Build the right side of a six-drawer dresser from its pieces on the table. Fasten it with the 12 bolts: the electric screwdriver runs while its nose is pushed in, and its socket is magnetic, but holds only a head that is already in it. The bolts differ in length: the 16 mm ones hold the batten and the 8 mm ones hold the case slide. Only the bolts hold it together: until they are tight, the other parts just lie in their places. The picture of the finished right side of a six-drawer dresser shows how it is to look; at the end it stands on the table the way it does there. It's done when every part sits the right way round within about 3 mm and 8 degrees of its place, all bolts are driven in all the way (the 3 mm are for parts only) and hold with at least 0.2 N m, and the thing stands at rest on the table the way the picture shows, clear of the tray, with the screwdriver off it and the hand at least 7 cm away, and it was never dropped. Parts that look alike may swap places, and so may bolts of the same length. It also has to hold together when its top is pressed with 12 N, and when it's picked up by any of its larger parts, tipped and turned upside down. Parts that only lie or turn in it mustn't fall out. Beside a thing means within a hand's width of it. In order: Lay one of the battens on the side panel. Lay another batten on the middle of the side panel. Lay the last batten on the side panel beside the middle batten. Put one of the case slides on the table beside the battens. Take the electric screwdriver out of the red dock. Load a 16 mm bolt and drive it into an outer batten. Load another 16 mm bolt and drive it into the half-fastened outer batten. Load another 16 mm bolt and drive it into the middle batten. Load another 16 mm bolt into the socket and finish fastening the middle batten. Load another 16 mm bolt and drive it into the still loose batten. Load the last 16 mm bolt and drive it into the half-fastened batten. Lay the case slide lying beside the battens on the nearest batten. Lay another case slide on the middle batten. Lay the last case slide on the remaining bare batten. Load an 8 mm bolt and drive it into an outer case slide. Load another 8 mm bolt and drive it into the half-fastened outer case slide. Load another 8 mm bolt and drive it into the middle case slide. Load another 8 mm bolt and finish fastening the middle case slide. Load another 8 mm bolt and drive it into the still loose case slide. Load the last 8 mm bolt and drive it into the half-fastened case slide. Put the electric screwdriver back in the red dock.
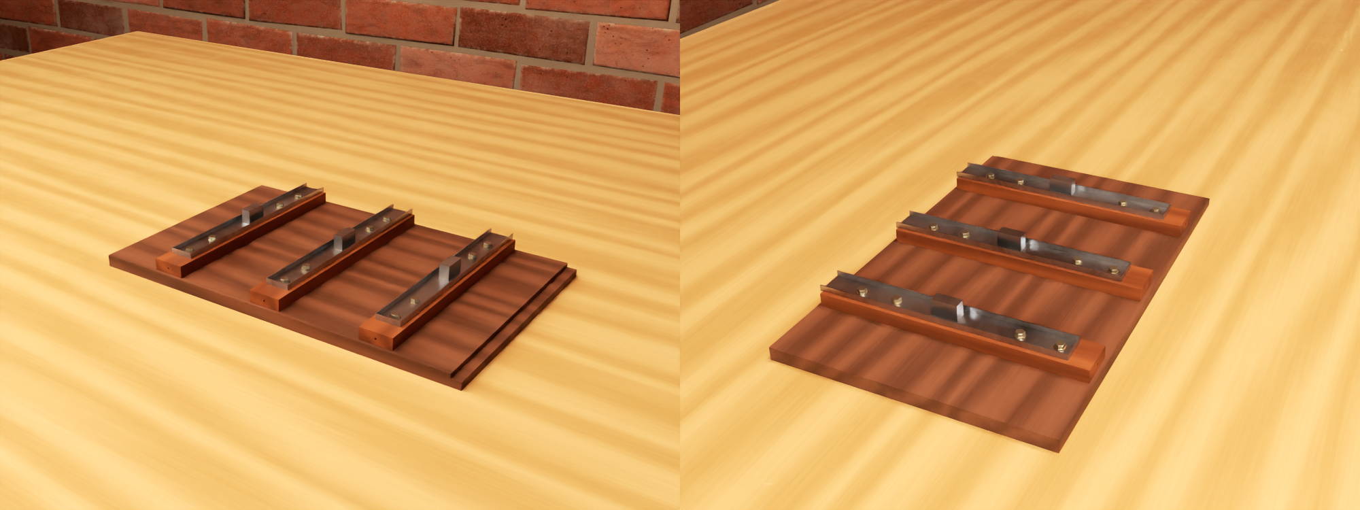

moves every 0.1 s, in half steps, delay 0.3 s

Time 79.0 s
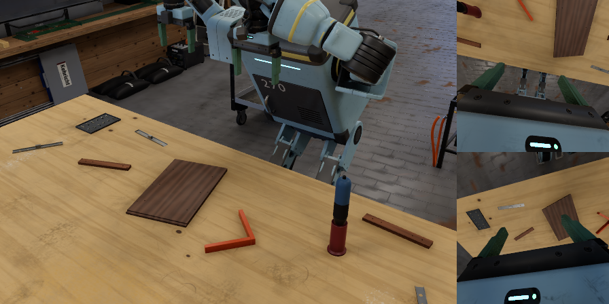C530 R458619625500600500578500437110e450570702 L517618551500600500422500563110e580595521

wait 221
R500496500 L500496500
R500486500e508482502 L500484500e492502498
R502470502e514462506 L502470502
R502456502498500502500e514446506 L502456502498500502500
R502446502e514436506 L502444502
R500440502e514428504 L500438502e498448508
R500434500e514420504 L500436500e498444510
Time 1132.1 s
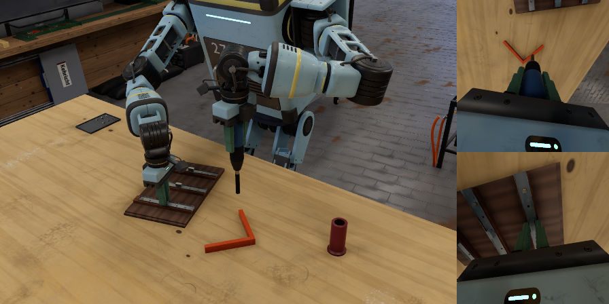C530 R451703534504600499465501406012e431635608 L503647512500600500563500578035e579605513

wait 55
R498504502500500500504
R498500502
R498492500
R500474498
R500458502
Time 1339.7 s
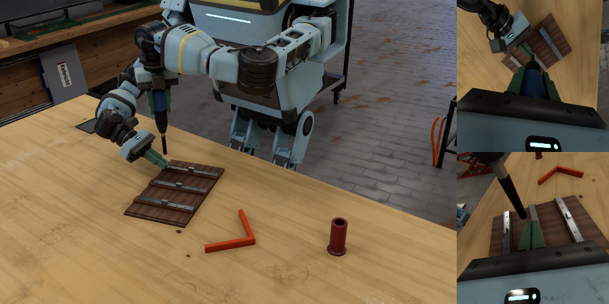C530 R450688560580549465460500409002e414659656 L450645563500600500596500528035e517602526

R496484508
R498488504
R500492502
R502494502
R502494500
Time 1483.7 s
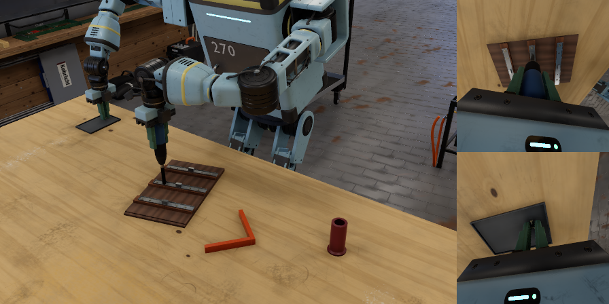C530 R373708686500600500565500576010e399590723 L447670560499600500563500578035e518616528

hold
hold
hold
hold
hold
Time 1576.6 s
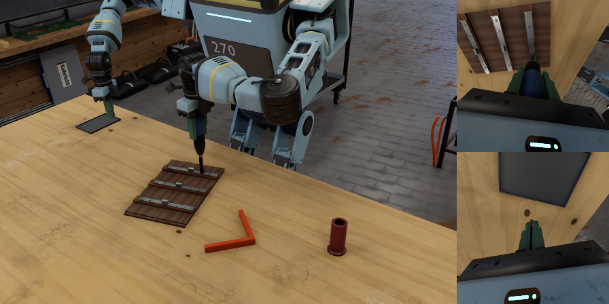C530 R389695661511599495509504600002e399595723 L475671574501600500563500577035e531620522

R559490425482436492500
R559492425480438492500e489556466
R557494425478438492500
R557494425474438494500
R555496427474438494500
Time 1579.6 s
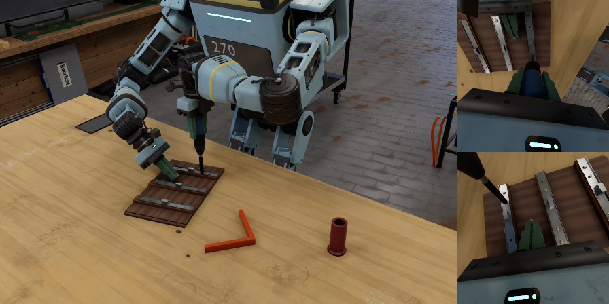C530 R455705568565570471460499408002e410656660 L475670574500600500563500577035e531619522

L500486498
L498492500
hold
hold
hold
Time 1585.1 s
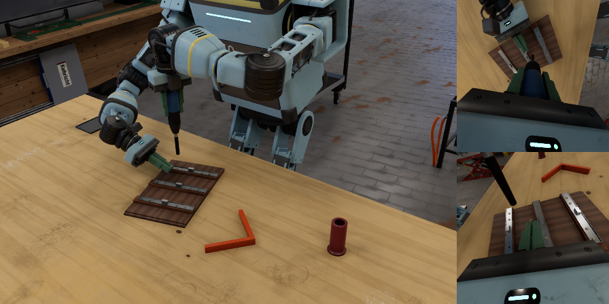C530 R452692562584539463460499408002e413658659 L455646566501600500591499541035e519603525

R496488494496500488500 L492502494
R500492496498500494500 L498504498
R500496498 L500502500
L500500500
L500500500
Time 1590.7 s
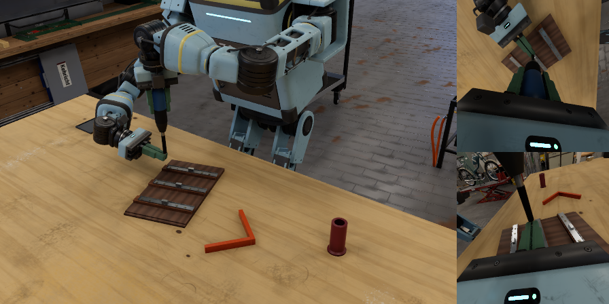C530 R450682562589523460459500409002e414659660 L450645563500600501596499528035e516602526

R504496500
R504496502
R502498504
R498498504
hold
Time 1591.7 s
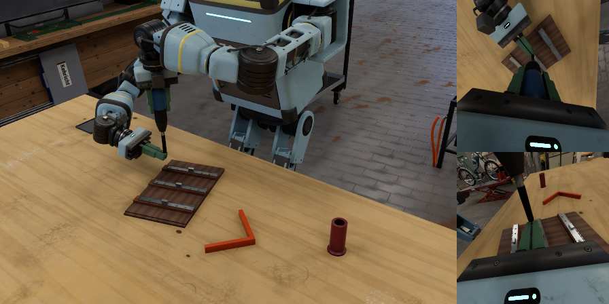C530 R450682563589523460459500409002e414659660 L450645563500600501596500528035e517602526

R502498502 L500502500500446498500e498498500
L500500500500436500500
L500498498500436500500
L498498498500436500500
L498500498500436500500
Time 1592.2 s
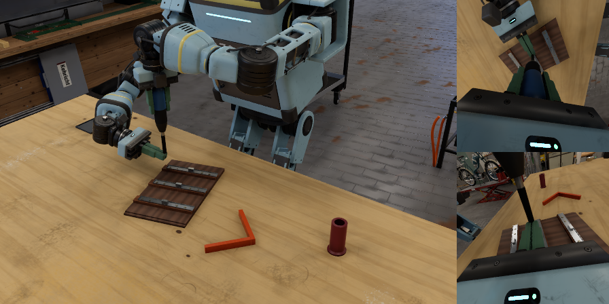C530 R450682562589523460459500409001e414659660 L450645563500600501584499555035e516602526

L500500498500434500500
L500500498500436500500
L500498500500436500500e500498500
L498498500498446500500
L498498500500472500500
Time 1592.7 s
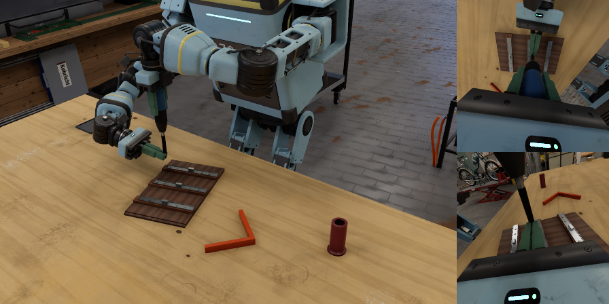C530 R450681563589523460459500409001e414659660 L449645563500600501537499593035e516604526

L500500500500492500500
hold
L500498500
hold
hold
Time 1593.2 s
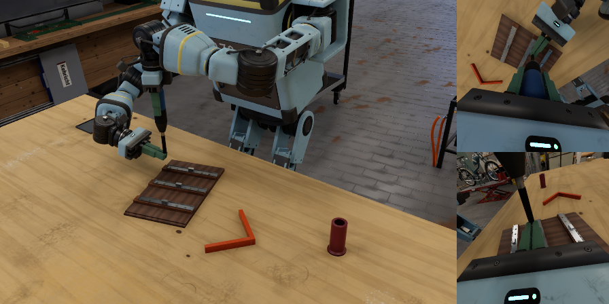C530 R450682563589523460459500409002e414659660 L449645562500600500507500600035e516603527

hold
hold
R500502500
R500504500
R500504500
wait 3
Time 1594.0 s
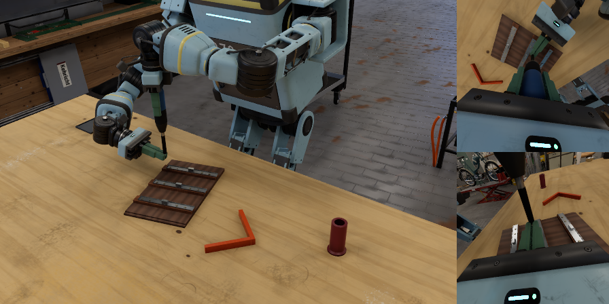C530 R450682562589523460459500409002e414659660 L449645562500600500507500600035e516604527

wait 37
R500500500
R500498502 L500496500500506500500
L500496500500522500500
R500500500500500500514 L502498500500532500500
R502502500500498500507 L502498500500522500500
hold
R500498500
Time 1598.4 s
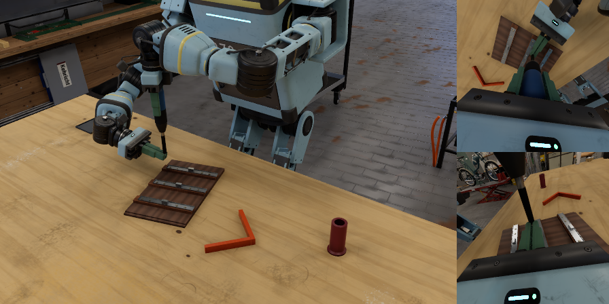C530 R450682563589523460459500409002e414659660 L449645562500600501518499598035e516604527

hold
hold
hold
R496500502
R490502504
R480500508
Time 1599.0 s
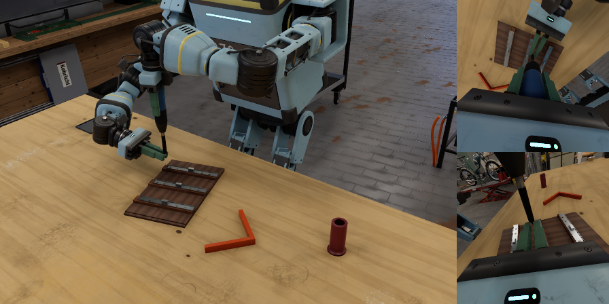C530 R450682563589523461460500408008e414659660 L449645562500600501524499597035e516603527

R468496514 L500500504500502500500
R452492519 L500504510500506500500
R440488525 L502512520500512500500
R430482529 L506522534500522500500
R430480529 L507534548500530500500
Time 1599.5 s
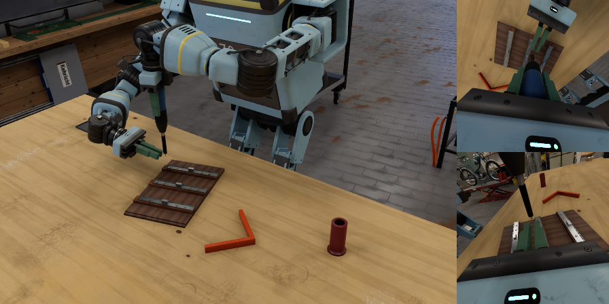C530 R445681565589523461460500408008e412658661 L449645563500600501525499597035e516604527

R436480525 L509544560500536500500
R452484521 L511548564500538500500
R468488516 L513546554500534500500e486520516
R480492510 L511542540500526498500
R492498504 L506536524500516500500
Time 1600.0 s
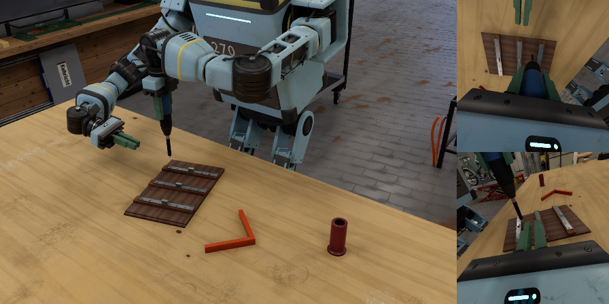C530 R427677573589523461460500409008e406653665 L451655575500600501549499587035e514608529

L502528512500508500500
L500518504
L500510502
L500504500
L500500500
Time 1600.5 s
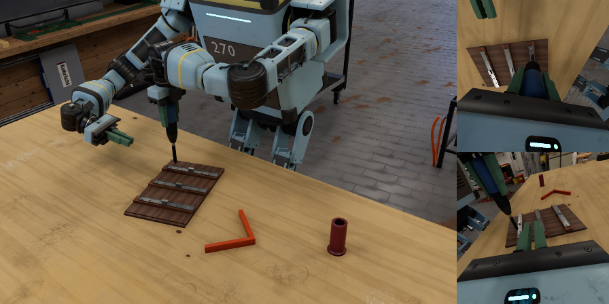C530 R423675575589523461460500409008e405651666 L453665583501600500563500577035e511614533

hold
hold
L500498500
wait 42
L504500498
L506502494
L506502494
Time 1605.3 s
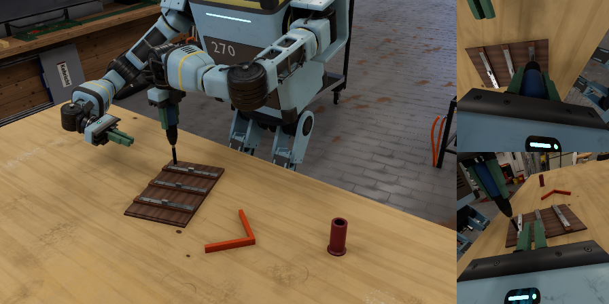C530 R423675575589523461460500408008e405651666 L453666583501600500563499577035e511615533

L504502496
L502504498
L502504498
L500504500
L500504500
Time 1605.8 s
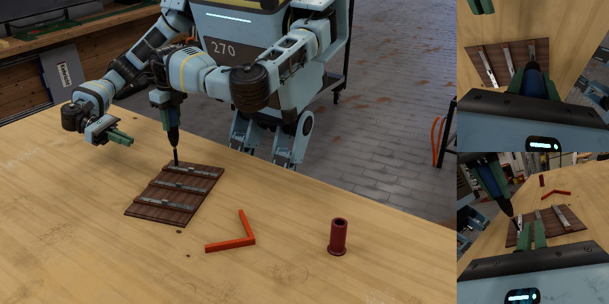C530 R423675575589523461460500408008e405651666 L454668582501600500563499577035e513616532

L500502500
L500500500
hold
hold
hold
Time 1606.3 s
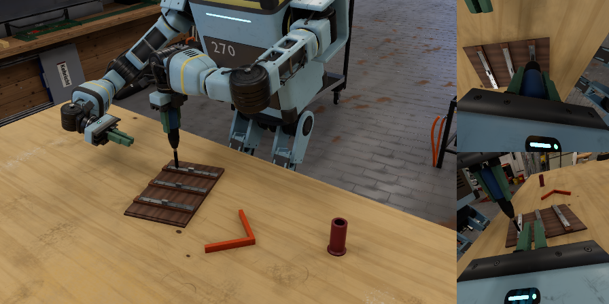C530 R423675575589523461460500408008e405651666 L454669582501600500563499577035e513616532

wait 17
L502500502
L504504504
L500504500
L494502496
R500500500 L498502496
L508502498
L504502502
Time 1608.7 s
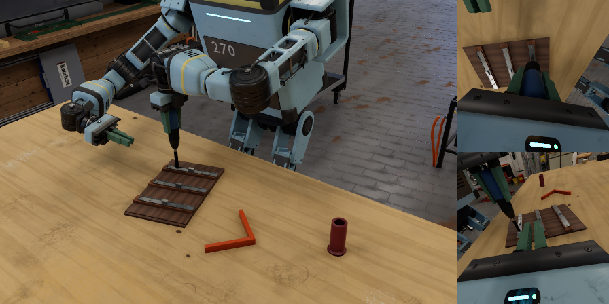C530 R423675575589523461460500408008e405651666 L454669582500600500563500577035e513616532

L494502504
L496502500
L502502496
L504500500
L502500506
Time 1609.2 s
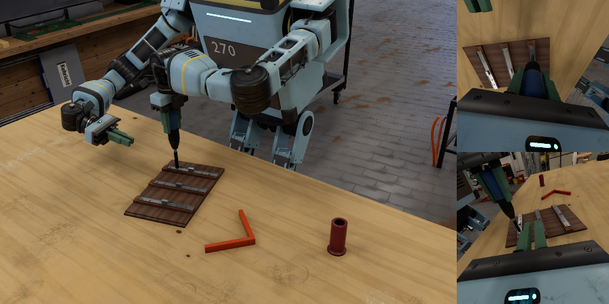C530 R423675575589523461460500408008e405651666 L454670582501600500563500577035e513617532

L498502504
L496500496
L496500492
hold
hold
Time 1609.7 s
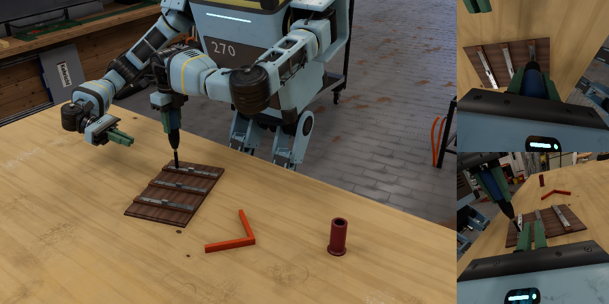C530 R423675575589523461460500408008e405651666 L454670582501600499563500577035e513617532

hold
hold
hold
hold
hold
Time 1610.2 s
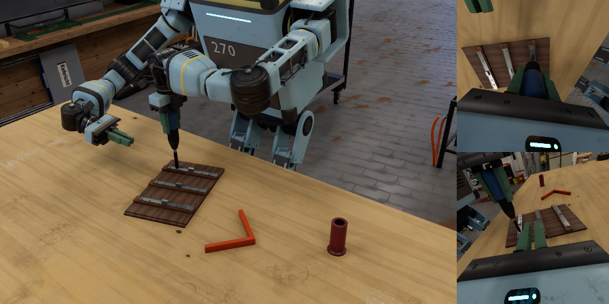C530 R423675575589523461460500408008e405651666 L454669581501600501563498577035e513617532

hold
hold
hold
hold
hold
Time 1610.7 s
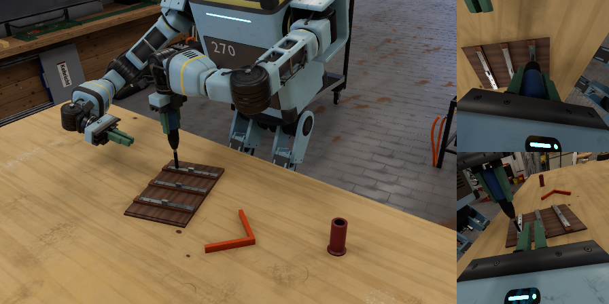C530 R423675575589523461460500408008e405651666 L454669581501600501563498577035e513617532

hold
hold
hold
hold
hold
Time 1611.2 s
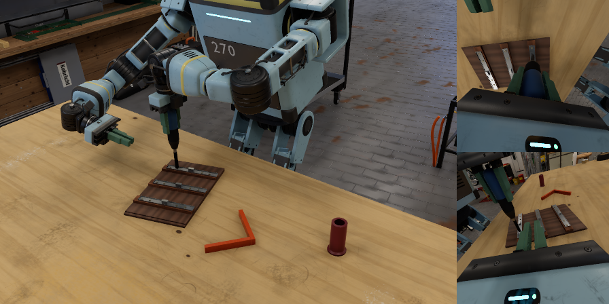C530 R423675575589523461460500408008e405651666 L454669581501600501563498577035e513617532

hold
hold
hold
hold
hold
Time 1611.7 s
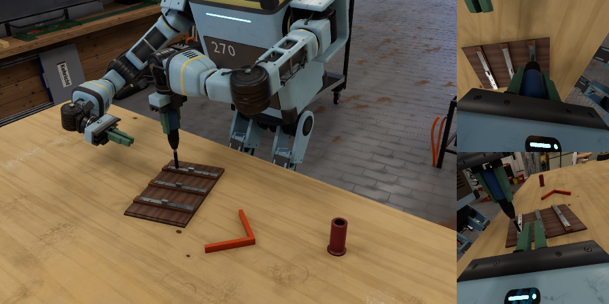C530 R423675575589523461460500408008e405651666 L454669581501600501563498577035e513617532

hold
hold
hold
hold
hold
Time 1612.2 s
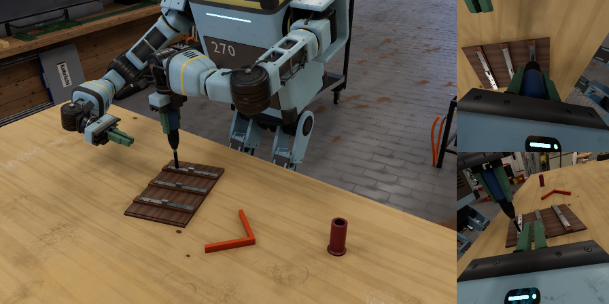C530 R423675575589523461460500408008e405651666 L454669581501600501563498577035e513617532

hold
L500502500
L502502504
L506502506
L504502506
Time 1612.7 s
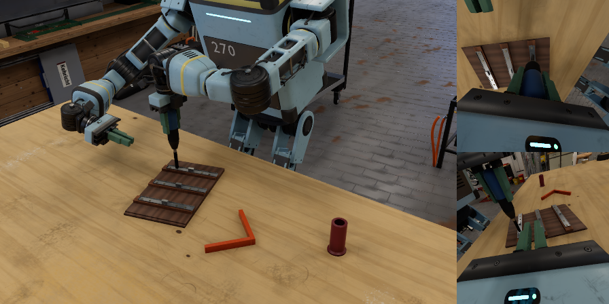C530 R423675575589523461460500408008e405651666 L454669581501600501563498577035e513617532

hold
hold
hold
hold
hold
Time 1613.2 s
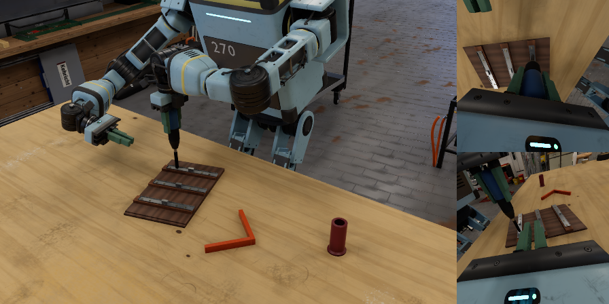C530 R423675575589523461460500408008e405651666 L455670582500600499563501577035e513617532

hold
hold
hold
hold
hold
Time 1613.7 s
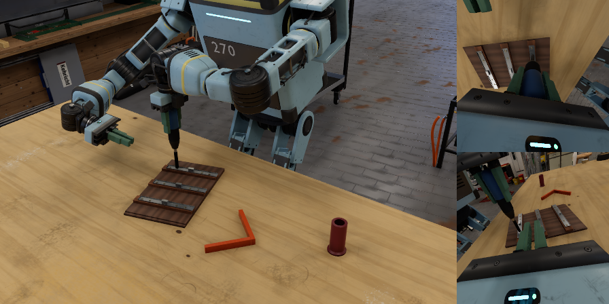C530 R423675575589523461460500408008e405651666 L455670582500600499563501577035e513617532

hold
hold
hold
hold
hold
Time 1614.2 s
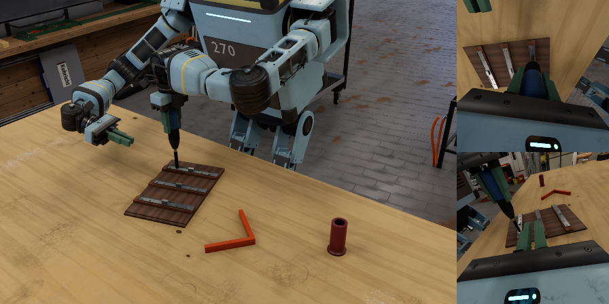C530 R423675575589523461460500408008e405651666 L455670582500600499563501577035e513617532

hold
hold
hold
hold
hold
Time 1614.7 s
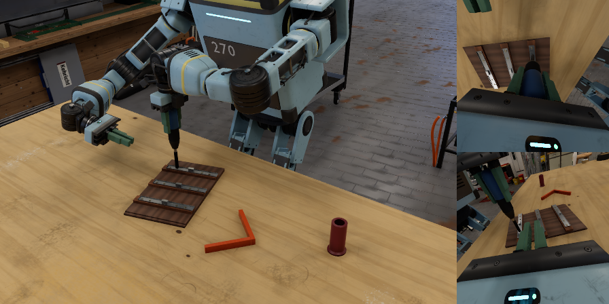C530 R423675575589523461460500408008e405651666 L455670582500600499563501577035e513617532

hold
hold
hold
hold
hold
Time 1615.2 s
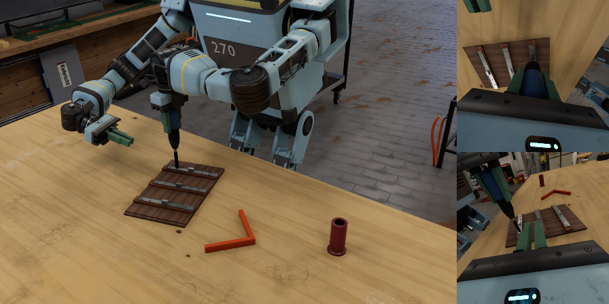C530 R423675575589523461460500408008e405651666 L455670582500600499563501577035e513617532

hold
hold
hold
L500502500
L498502498
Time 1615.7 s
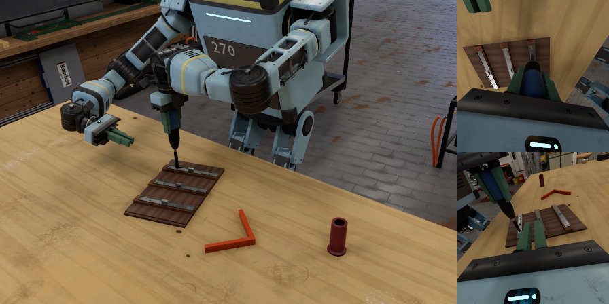C530 R423675575589523461460500408008e405651666 L455670582500600499563501577035e513617532

L498504498
L500506500
L500506500
L500506500
hold
